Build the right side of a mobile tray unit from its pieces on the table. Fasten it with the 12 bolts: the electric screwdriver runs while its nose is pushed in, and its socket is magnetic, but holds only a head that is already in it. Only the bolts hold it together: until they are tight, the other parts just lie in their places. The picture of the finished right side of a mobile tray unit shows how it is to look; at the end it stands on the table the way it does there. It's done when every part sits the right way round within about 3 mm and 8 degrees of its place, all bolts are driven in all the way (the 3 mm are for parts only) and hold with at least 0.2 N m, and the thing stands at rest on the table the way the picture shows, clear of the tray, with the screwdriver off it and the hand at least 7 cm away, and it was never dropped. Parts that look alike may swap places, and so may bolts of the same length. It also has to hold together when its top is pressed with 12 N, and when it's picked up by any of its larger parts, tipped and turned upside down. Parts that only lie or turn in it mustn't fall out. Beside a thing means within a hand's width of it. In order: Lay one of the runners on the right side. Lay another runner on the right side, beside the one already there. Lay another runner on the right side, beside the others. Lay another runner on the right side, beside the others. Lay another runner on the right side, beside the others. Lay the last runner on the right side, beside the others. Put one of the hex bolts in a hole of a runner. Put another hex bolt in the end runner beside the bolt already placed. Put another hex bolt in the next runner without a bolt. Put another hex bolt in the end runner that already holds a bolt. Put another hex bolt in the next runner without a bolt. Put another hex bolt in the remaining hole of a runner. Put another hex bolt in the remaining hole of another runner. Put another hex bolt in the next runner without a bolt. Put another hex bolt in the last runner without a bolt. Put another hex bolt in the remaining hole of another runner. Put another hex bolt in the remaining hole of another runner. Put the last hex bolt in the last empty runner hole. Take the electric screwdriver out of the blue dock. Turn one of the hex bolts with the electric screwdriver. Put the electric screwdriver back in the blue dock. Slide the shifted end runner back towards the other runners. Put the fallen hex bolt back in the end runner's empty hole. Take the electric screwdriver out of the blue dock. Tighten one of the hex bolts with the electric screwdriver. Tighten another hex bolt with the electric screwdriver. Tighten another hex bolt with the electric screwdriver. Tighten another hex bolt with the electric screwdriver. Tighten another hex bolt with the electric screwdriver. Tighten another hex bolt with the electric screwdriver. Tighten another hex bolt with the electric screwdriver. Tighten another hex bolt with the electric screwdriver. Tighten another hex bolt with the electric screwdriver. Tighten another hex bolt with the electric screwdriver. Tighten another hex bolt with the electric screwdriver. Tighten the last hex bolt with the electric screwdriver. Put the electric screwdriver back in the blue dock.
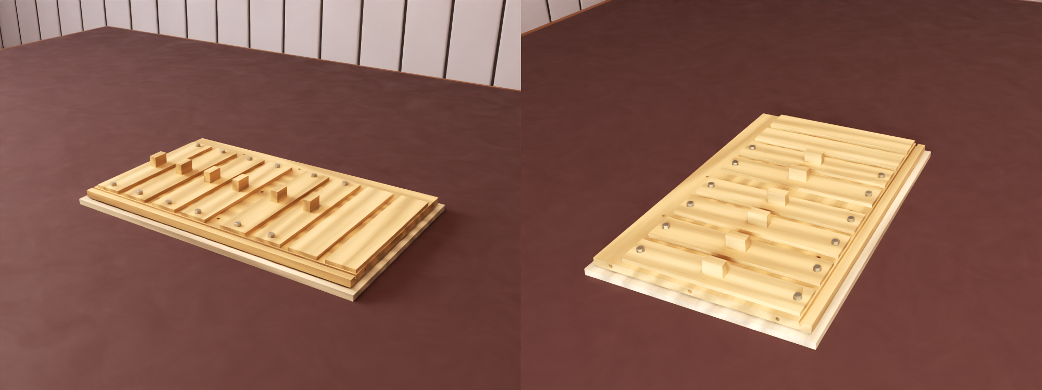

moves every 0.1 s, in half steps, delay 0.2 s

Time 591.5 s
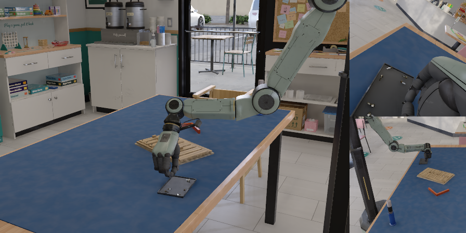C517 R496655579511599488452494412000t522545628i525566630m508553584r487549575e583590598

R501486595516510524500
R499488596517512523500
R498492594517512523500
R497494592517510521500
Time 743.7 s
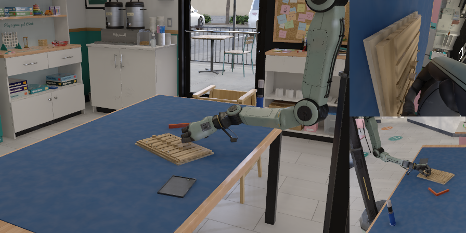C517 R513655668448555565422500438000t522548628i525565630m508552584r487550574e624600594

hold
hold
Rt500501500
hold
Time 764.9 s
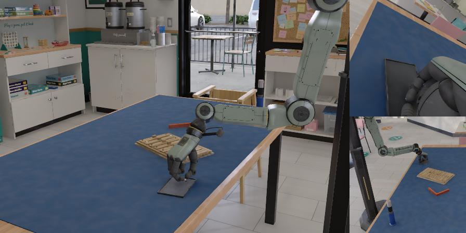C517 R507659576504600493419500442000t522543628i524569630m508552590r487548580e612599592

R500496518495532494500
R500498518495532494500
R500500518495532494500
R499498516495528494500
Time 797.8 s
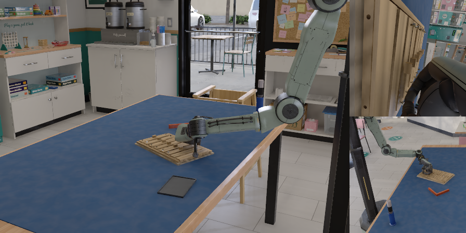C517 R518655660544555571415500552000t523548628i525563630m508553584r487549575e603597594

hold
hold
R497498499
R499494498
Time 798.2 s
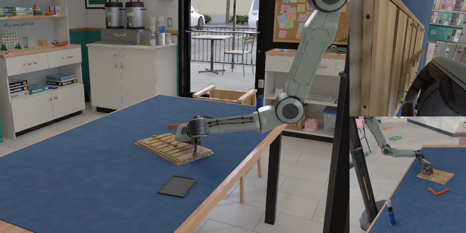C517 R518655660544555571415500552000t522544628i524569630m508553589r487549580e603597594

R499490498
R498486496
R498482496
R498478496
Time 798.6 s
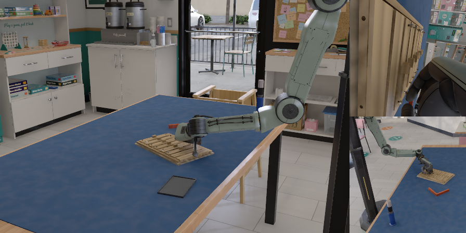C517 R518654660544555571415500552000t522543628i524569630m508553590r487549580e603597594

R498482496
hold
R500498500
hold
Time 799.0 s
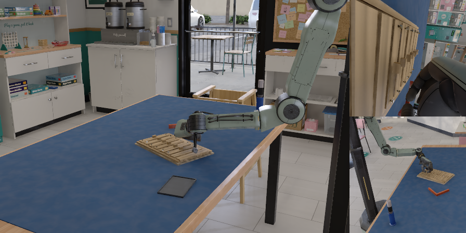C517 R518649659544555571415500552000t522543628i524569630m508553590r487549580e604598594

hold
hold
hold
hold
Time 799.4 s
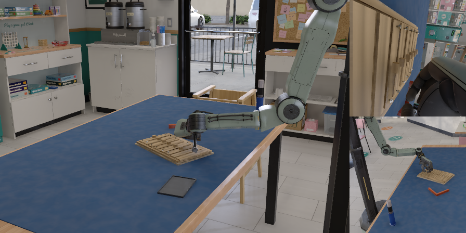C517 R518649659544555571415500552000t522543628i524569630m508553590r487549580e604598594

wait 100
R500498500
R500492500
R500488500
R500488500
R500488500
R500490500
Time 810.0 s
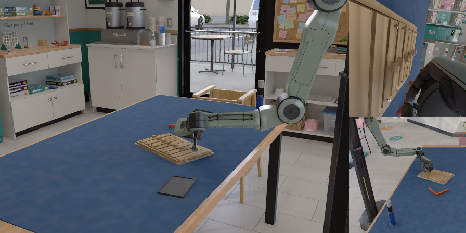C517 R518648659544555571415500552000t522543628i524569630m508553590r487549580e604598594

R498492501
hold
hold
hold
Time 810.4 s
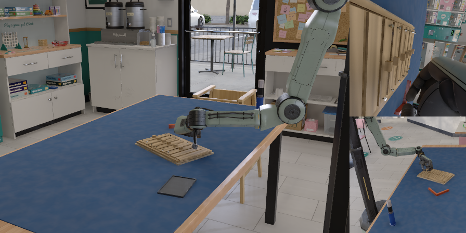C517 R518646659544555571415500552000t522543628i524569630m508553590r487549580e604598594

hold
B500500499
R501500502 B500500495
R504500509500502500500 B501500489
R510500517500504500500 B501500483
R511500523500504500500 B501500477
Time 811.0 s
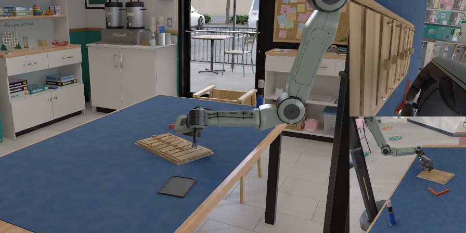C517 R518645661545555570415500553000t522543628i524569630m508553590r487549580e604598594

R513500523500504500500 B502500472
R512500521500504500500 B502500467
R512500521500506500500 B502500462
R514500520500506500500 B502500456
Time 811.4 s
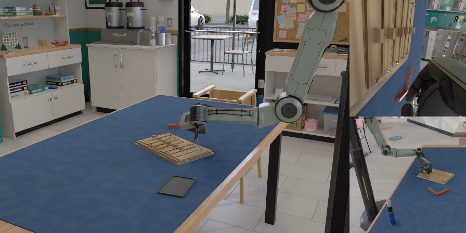C517 R526645675552555565422500562000t522543628i524569630m508553590r487549580e604598597

R513500518500504500500 B503500452
R513500518500504500500 B503500448
R513500514 B503500445
R512500512502504499500 B503500441
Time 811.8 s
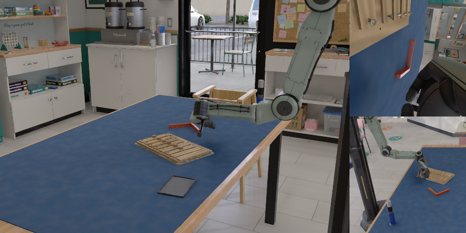C517 R541646695563555555434501575000t522543628i524569630m508553590r487549580e604598604

R511498510 B504500438
R511498510500502500500 B504500436
R510500506500502500500 B504500434
R507500505 B504500433
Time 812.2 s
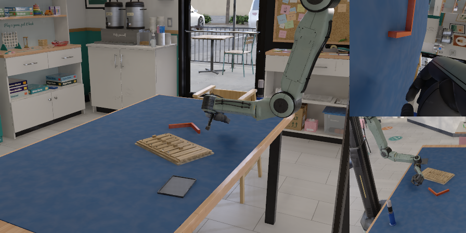C517 R563645714573555541451500587000t522543628i524569630m508553590r487549580e605597612

R506500504500502500500 B504500432
R505500502 B504500432
B504500432
B504500433
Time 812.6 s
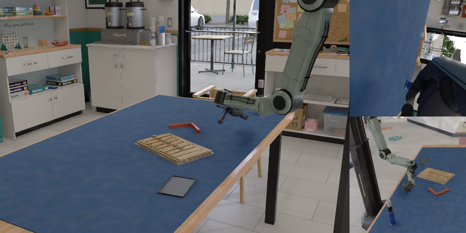C517 R591645730580555523472500596000t522543628i524569630m508553590r487549580e609597621

B504500433
R497500499 B503500435
R495500498 B503500438
R490498498500498500500 B504500441
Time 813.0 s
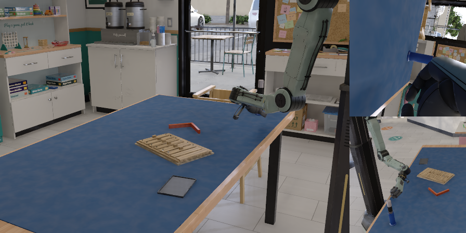C517 R619646738583555506492501600000t522543628i524569630m508553590r487549580e614597628

R488500499500496500500 B504500443
R487500500 B503500447
R487500500500498500500 B503500451
R484500499500496500500 B503500455
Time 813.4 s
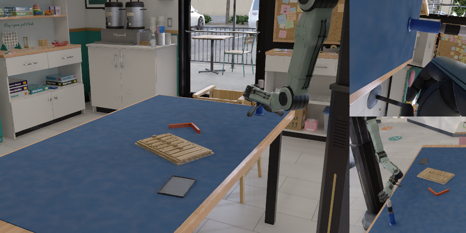C517 R642646741583555492509501600000t522543628i524569630m508553590r487549580e619597633

R482500500500496500500 B502500460
R480500501500496500500 B502500465
R479498501500496500500 B502500470
R477500502500496500500 B501500476
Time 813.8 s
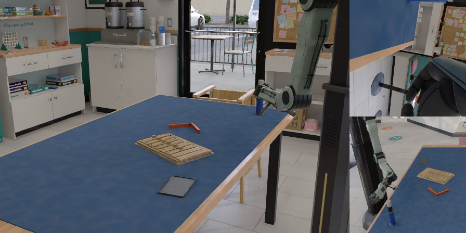C517 R657646741582555483520501598000t522543628i524569630m508553590r487549580e624598636

R475500503500496500500 B501500482
R474500501500494500500 B501500487
R475500503500494500500 B501500493
R475500503500496500500
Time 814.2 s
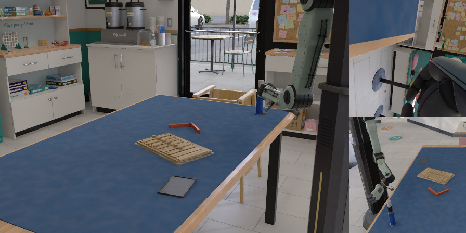C517 R662645741581555480523501597000t522543628i524569630m508553590r487549580e625598638

R477498502500496500500
R483500501
R491500500501498502500
hold
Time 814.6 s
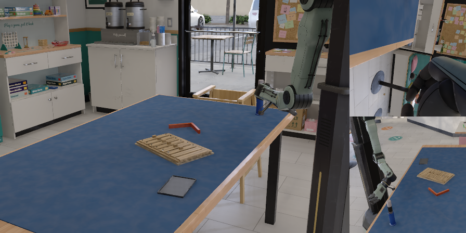C517 R658645741582555483520501598000t522543628i524569630m508553590r487549580e625598638

hold
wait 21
Rt500499502i499503503m500500501
Rt500490511i499515514m499500514
Rt500469520i500534520m498519542
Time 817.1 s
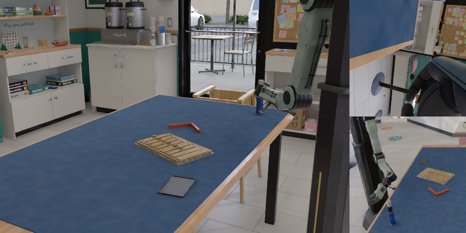C517 R657645741582555483520500598000t522543628i524569630m508553590r487549580e625598637

Rt499454517i505546514m499553555
Rt500460507i507537503m501568541
Rt497474499i506519498m502546516
Ri503506498m502525501
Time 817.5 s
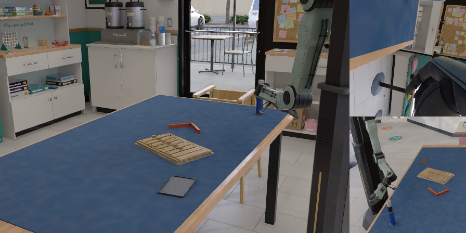C517 R657645741582555483520500598057t522513649i524606652m506572634r487549580e625598637

hold
hold
Rm500502500
R499498503501500502500t500508501i501499500m500496500
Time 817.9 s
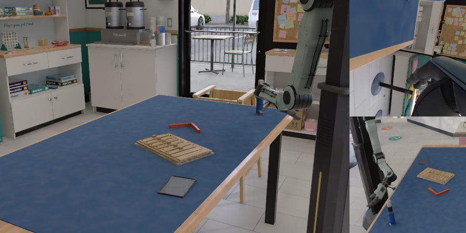C517 R657645741582555483520500598115t519487647i530622650m508624650r487549580e625598637

R497494508502502508500t500511501i501495499m500492500
R495490513504504518500t500513501i500493499m500489500
R493486523508508530500t500511500i500493498m500489500
R491480531510510540500t500511500i500493499m500490500
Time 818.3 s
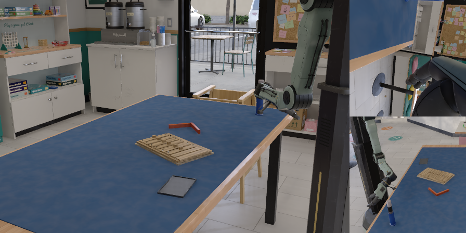C517 R656645742580558483520500598106t519494649i531618651m508621650r487549580e625598638

R489476536512512548500t500510500i500492500m500490500
R489476538514514553500t500511500i500490500m500490500
R489476541517514554500t500504500i500489500m500489500
R488478539517514554500t500503500i500494500m500495500
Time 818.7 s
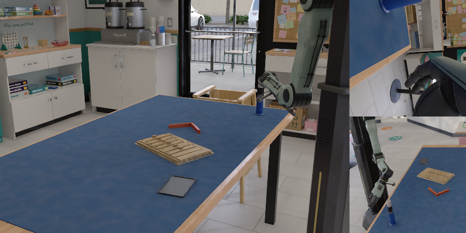C517 R654642748559579483527500596080t519508649i531608650m508607650r487549580e626596642

R488478539519514553500t500503500i500495500m500495500
R489478536521514552500t500499500i500499500m500499500
R489478536523514553500t500506500i500496500m500496500r500500499
R490480536525514552500t501515499i500492500m500492499r500500496
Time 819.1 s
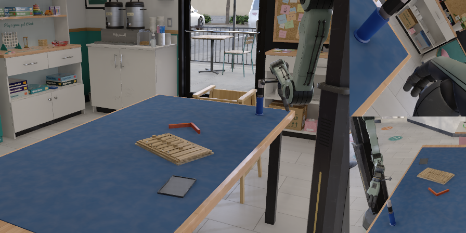C517 R650637758521597492538500593064t519514649i531598650m508598650r487549580e630595648

R490482534525514552500t501522497i499489499m500489498
R488484535527514551500t500496500i500502500m500502500r500500501
R486486536529514551500
R485488534530514550500
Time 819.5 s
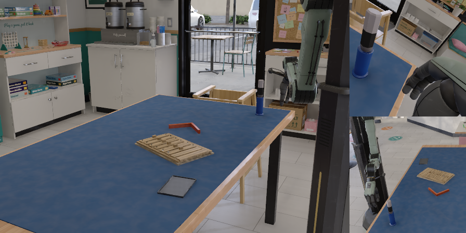C517 R646632767481598510548500588042t520528648i530589649m508589649r487549577e634594649

R487490533531514547500r500500501
R484492532533514546500
R481494534533514546500
R482496531531514543500
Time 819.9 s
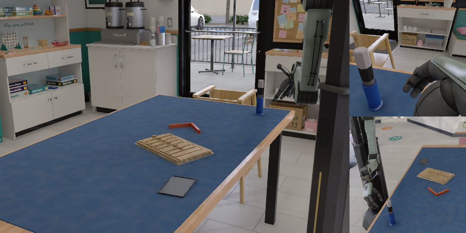C517 R642628776450579535556500583059t520517649i531595650m508595650r487549579e637595646

R486496527528512535500
R488498521525510530500
R489498519521510525500
R490498516517508521500
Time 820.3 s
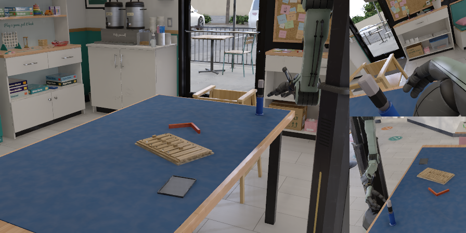C517 R638625783433550556564500577060t520517649i531595650m508595650r487549580e637596644

R492498515515506517500
R491498513514506515500
R493498512513506514500
R494498512511506513500
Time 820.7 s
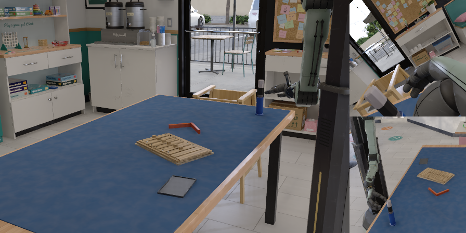C517 R636624788430530565568500573060t520517649i531595650m508595650r487549580e637595646

R497498508507504510500
hold
hold
R500500500
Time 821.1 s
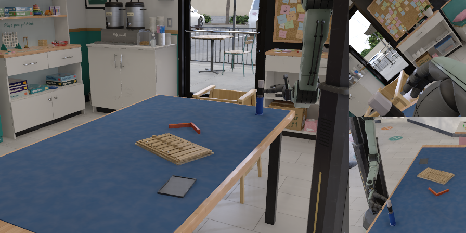C517 R635623790431518570571500570060t520517649i531595650m508595650r487549580e636595648

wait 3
R498500501t500501500i500499500
R494500505
R486502513m500499500
R475506523t500504500i500499500
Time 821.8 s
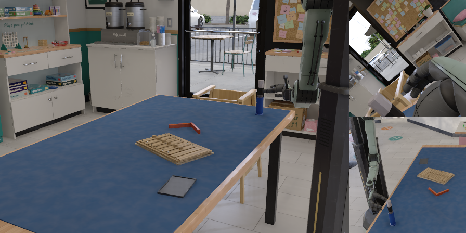C517 R635623790431517570571500570059t520517649i531595650m508595650r487549580e636595648

R468510531t500507500i500497500m500497500r500500497
R469508533t500511499i500495500m500495499r500500496
R474508528t500498500i500500501m500500501r500500501
R481506520i500502500m500502500
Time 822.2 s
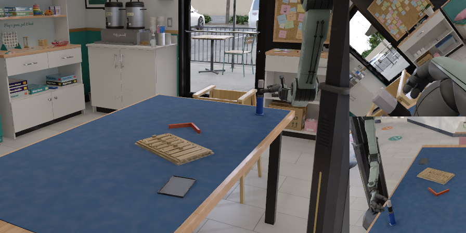C517 R630624795431517570571500570054t520521649i531594650m508594650r487549579e635593653

R487504511
R495502504m500501500
hold
hold
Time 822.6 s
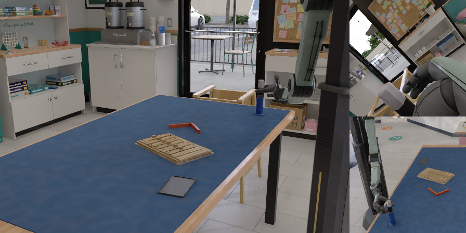C517 R626625800431517570571500570055t520520649i531594650m508594649r487549580e634590659

R500500500t500502500i500499500m500499500
Rt500505500i500495500m500495500
hold
Ri500499500m500499500
Rt500511499i500496500m500495499r500500498
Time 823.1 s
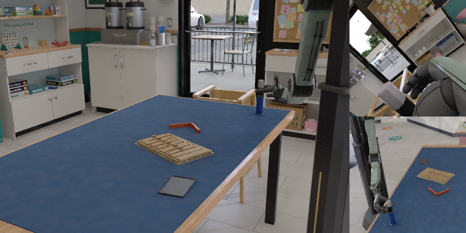C517 R626625800431517570571500570050t520522649i531591650m508591650r487549580e634590659

Rt501519497i499492499m500492498r500500496
Rt501519496i499490499m500490498
Rt501514496i499491498m500492498r500500496
Rt499489502i501503501m500503502r500500503
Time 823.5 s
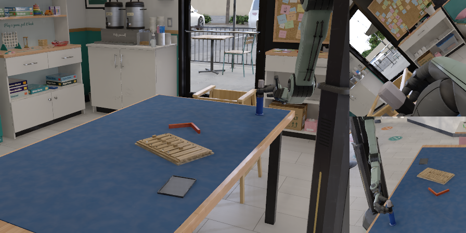C517 R626625800431517570571500570030t520535647i530584649m508584648r487549577e634590659

Rt499498501i501500500m500501501
Rt501515496i500492498m499494498r500500501
Rt503534488i498483495m499484494r500500496
Rt504536485i498482495m499483494r500500496
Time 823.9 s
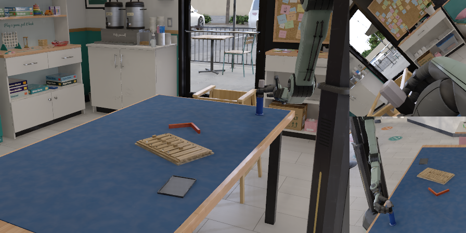C517 R626625800431517570571500570031t520533648i531583649m508583649r487549579e634590659

Ri498481495r500500497
Rt504534486r500500497
Rr500501497
Rr500501497
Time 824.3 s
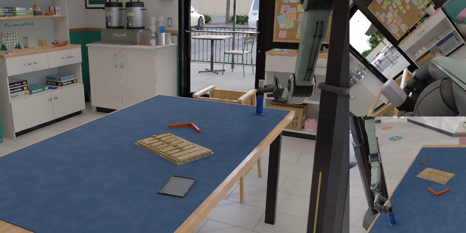C517 R625625800431517570571500570023t520537647i531581649m508579648r487549574e634590659

Rr500501497
Rr500501497
hold
Rr500501498
Rr500501499
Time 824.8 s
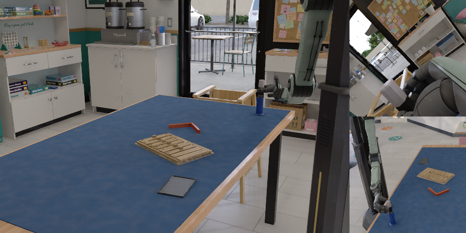C517 R626625800431517570571500570023t520537647i531580649m508579648r487550569e634590659

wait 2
R500494500
R500482500
R500470500m500484494
R500462500503500501500
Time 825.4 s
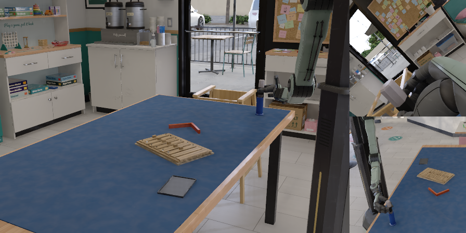C517 R626625800431517570571500570023t519537647i531580649m508579649r487551568e634590659

R499456498m499483493
R500452500t506534486
R501452502
R501450502
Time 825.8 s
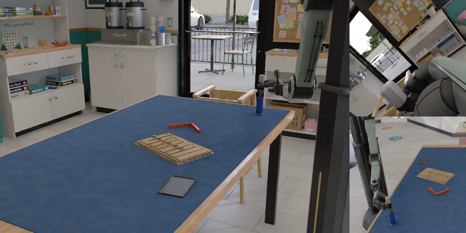C517 R626616800431517570571500570023t518537647i531580649m508580649r487551568e634592656

R500448500
R500442500
R497436499t507534486
R497444499
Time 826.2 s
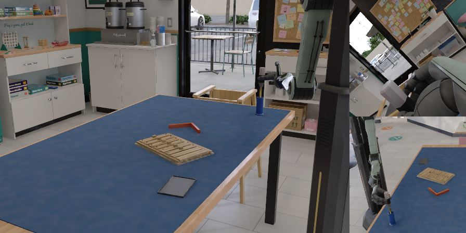C517 R626606801431517570571500570023t518538647i531580649m508580649r487551568e634592654

R499460498
R499478498
hold
hold
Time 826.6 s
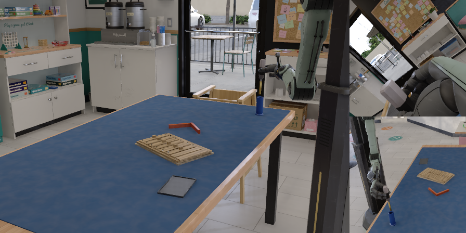C517 R626595800431517570571500570023t519537647i531580649m507579649r487551568e634593654

hold
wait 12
Rt507534486
hold
hold
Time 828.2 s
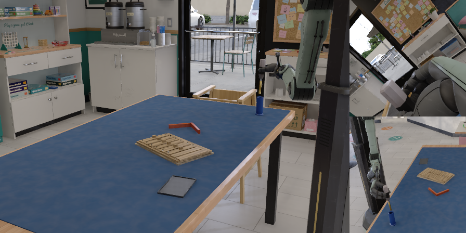C517 R626595800431517570571500570023t519537647i531580649m507579649r487551568e634593654

Ri497481494
hold
hold
hold
